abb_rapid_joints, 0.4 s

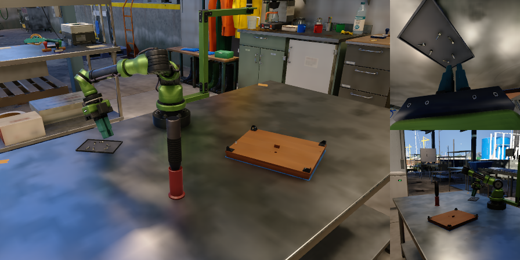R joints 36 68 -84 122 37 122 149, 46 -325 54, 41 9 -91, -25 97 -1, 11. Camera 1079 -730 534, -71 57 -40, 63 78 -2
MoveAbsJ [36.0,67.9,-84.0,121.7,37.3,121.6,148.9], vmax, fine, tool0;
g_MoveTo 11.0;

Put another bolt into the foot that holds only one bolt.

MoveAbsJ [36.6,69.1,-83.3,121.5,38.5,121.5,149.0], vmax, fine, tool0;
